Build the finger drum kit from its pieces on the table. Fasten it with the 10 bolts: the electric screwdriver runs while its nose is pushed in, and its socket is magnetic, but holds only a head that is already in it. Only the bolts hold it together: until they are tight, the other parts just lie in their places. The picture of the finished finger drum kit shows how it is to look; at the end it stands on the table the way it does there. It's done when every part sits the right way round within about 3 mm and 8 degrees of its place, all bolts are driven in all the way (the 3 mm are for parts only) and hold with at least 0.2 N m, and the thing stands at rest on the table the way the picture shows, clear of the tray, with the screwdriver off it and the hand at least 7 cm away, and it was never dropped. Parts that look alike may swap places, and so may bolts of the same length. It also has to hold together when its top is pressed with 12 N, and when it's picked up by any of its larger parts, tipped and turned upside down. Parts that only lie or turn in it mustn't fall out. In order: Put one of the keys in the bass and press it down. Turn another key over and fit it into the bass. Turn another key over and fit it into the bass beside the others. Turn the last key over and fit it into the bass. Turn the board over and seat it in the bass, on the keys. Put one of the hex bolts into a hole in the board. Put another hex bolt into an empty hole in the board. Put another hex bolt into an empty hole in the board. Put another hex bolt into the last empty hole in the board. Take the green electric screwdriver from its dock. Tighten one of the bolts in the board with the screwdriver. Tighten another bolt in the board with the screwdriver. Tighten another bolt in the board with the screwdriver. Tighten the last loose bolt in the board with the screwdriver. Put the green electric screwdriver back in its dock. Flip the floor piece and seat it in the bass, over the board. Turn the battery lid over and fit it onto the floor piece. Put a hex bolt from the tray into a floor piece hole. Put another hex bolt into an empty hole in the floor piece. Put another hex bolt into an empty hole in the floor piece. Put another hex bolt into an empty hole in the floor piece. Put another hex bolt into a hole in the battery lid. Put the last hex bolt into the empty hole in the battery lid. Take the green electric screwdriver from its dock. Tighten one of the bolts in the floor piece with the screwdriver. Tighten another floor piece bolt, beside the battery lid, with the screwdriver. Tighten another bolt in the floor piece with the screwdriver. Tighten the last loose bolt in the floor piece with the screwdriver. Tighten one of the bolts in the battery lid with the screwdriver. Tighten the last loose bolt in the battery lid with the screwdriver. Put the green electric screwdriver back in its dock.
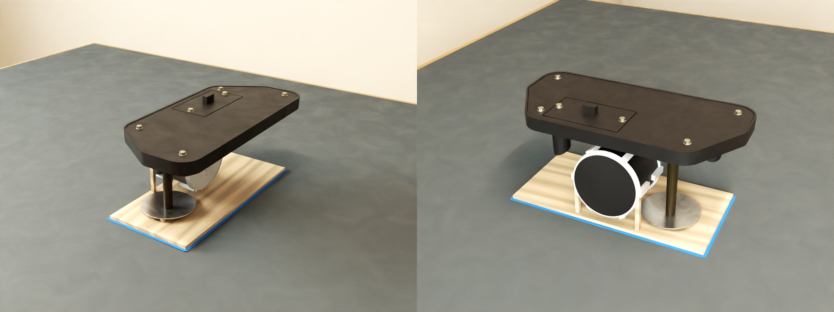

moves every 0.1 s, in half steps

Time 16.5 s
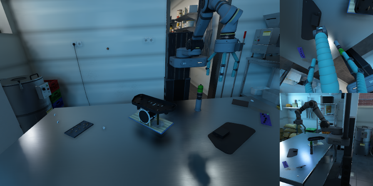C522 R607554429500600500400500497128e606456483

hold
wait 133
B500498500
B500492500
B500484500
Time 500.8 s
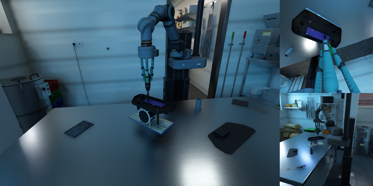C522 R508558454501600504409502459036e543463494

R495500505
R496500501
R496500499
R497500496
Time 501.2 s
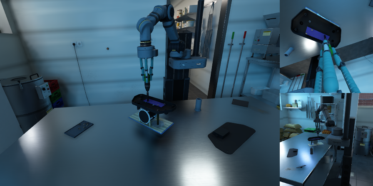C522 R508558455501600504409503460036e542464494

R499500496
R502500498
hold
hold
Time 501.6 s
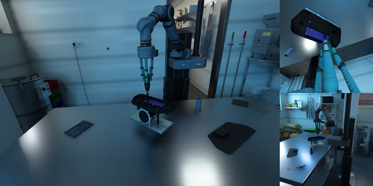C522 R508558454501600504409502459036e542464494

hold
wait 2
R500504500
R500506500
R500506500
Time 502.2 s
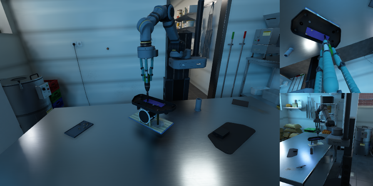C522 R508559454501600504409502459036e542464494

R500506500
R500508500
hold
hold
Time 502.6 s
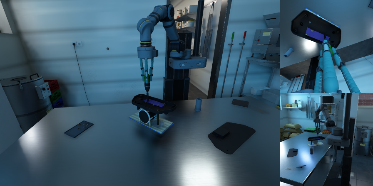C522 R507559454500600503409501459036e542463494

hold
R502508498
hold
R503508504
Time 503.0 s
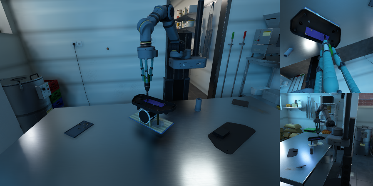C522 R508559455501600504409503459036e542464494

hold
R496508501
hold
R504508497
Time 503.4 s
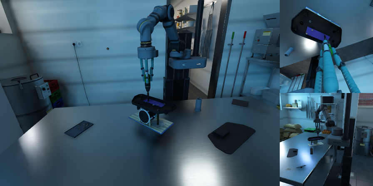C522 R508559454501600503409503459036e542464493

hold
R501510504
hold
hold
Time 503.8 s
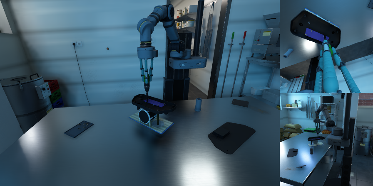C522 R507559455499600504409501460036e542463494

hold
hold
hold
hold
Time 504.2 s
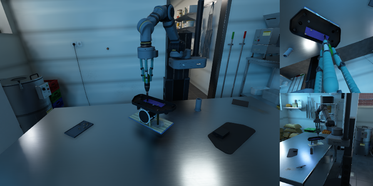C522 R508559455501600505409503460036e542464494

hold
R494506499
R503494506
R504478497
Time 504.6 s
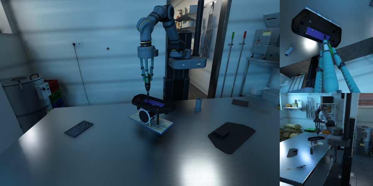C522 R508558454501600504409503459036e542464494

R496470499
R500466500
R500488502
R500514500
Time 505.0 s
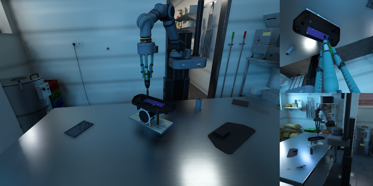C522 R508554454501600504409502459036e543462495

R500518498
hold
hold
R500496502
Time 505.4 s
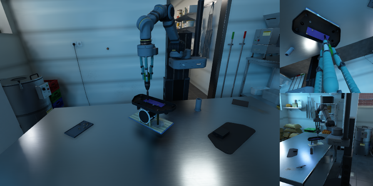C522 R508556454501600504409502460036e543463494

hold
hold
hold
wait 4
R500502502
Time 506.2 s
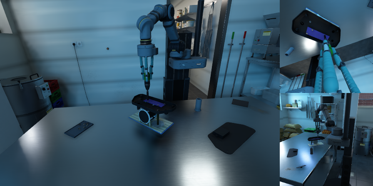C522 R508556454501600504409502459036e543463494

R500506502
R500506502
R500506502
R500506500
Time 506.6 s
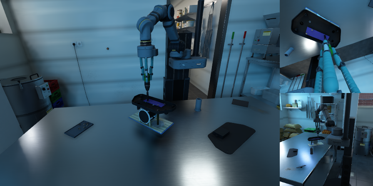C522 R508558455501600504409502459036e542463494

R500508500
R500508500
R500498500
hold
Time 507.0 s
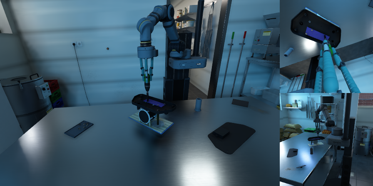C522 R508558455501600504409502459036e542463494

hold
hold
hold
hold
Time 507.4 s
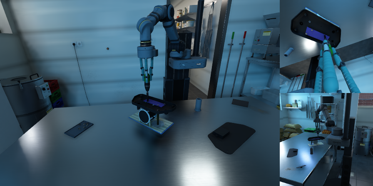C522 R508558454501600504409502459036e542463494

hold
hold
R502500498
hold
R504500497
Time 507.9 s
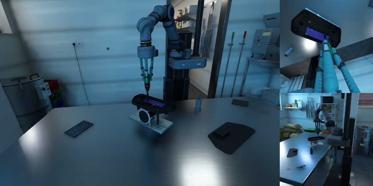C522 R508558454501600504409502460036e542464494

R504500501
R503500504
R499500506
R497500505
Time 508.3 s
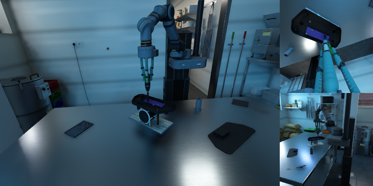C522 R508558455501600504409502459036e543463494

R494500503
R494502501
R495500497
R497500493
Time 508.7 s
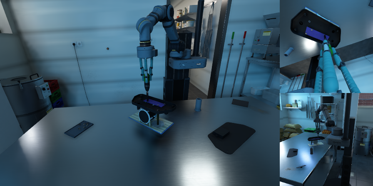C522 R507558455501600504409503460036e542464494

R500500492
R505500495
R506500499498500500500
R506500501
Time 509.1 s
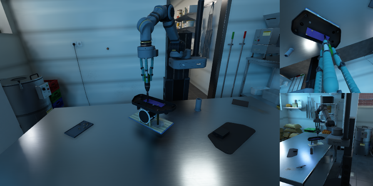C522 R508558454500600504409502459036e542464494

R505500503
R503500506
R499502506
R495500505
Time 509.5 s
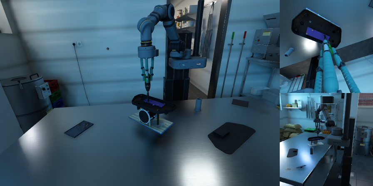C522 R508558455501600503409502459036e543463494

hold
R496500499
R497502496
R499500496
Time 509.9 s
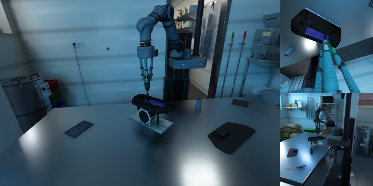C522 R508558455501600504409503460036e542463494

R502500498
hold
hold
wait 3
R500502500
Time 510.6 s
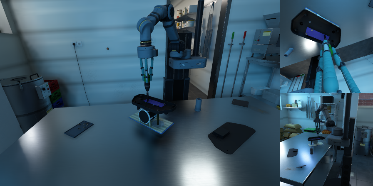C522 R508558454501600504409502460036e542463494

R500506500
hold
R500506500
R500508500
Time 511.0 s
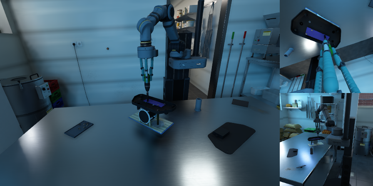C522 R508559455501600504409502460036e542463494

hold
hold
hold
R500504500
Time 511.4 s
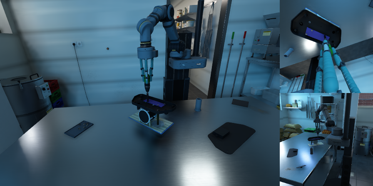C522 R508559454501600503409502460036e542463494

R500506502
R500508502
hold
hold
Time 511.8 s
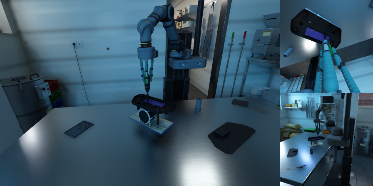C522 R508560454500600503409502459036e542463494

R498506500
R500508500
hold
hold
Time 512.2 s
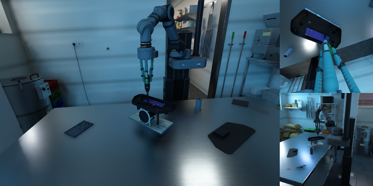C522 R508560454501600503409502460036e542464494

R500508502
hold
hold
hold
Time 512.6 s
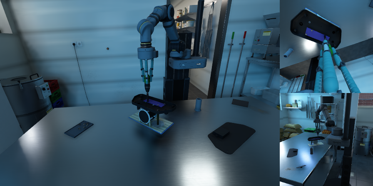C522 R508560455500600503409502460036e542463494

hold
hold
R498506500
R498500500
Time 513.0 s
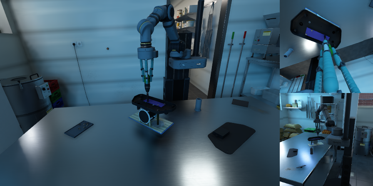C522 R508560454501600503409502460036e542464494

R498494500
R498494500
hold
R498506500
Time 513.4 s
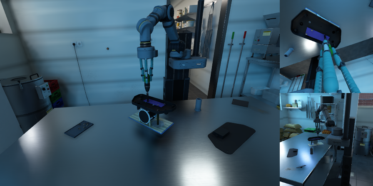C522 R507559454501600503409503460036e542464494

R500514500
R500514500
hold
hold
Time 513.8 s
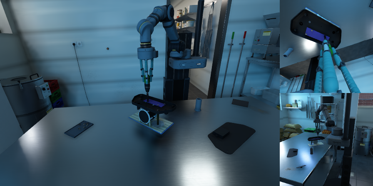C522 R508560454501600503409502459036e542464494

R498508500
hold
hold
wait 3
R498494500
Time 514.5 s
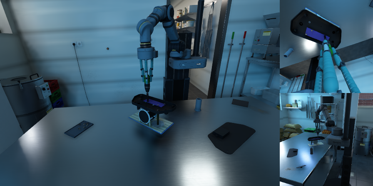C522 R508560454501600503409502459036e542464494

R500478500
R506468497
R517456493
R541466482
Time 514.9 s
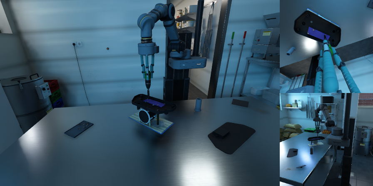C522 R510553453501600503409502460036e544462495

R565482469
R578494462
R580500462
R569504466
